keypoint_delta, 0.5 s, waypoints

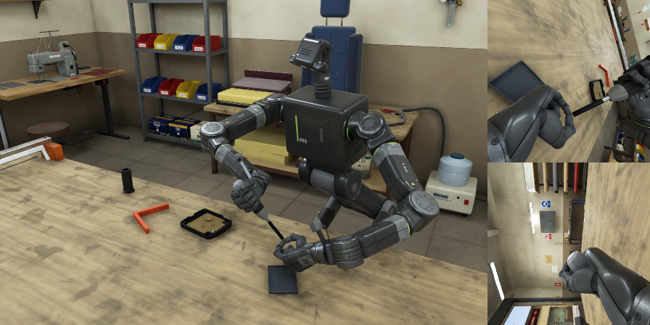R 18 486 972, 35 -52 -78, -76 32 -56, 0, tips 35 64 103, 20 37 69, 5 36 69, -9 31 65, -21 30 63. L 106 668 997, -28 12 95, 77 -57 29, 0, tips 18 -39 106, 19 -52 108, 7 -45 63, -10 -43 56, -22 -42 51. Base. Camera 734, -1 39 92, 100 2 0

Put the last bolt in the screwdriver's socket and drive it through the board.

R500501500500500500500500500t499503498i501509488m501508491r498511487l499511484 L500500500t501495497i501506497m500500500r500500500l500500500 B500500500
